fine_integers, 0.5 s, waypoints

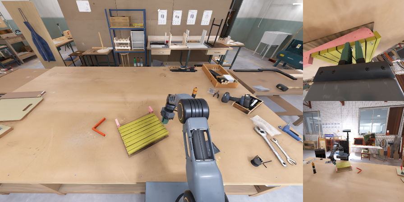R 564 72 846, -26 24 -94, -87 -47 12, 12. Base. Camera 25 168 1507, 76 1 -65, 1 -100 0
56411,7217,84599,-25817,15785,5326,1234,0,0,0

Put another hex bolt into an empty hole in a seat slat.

51425,-1016,85348,-23998,24109,6174,1714,20,0,1
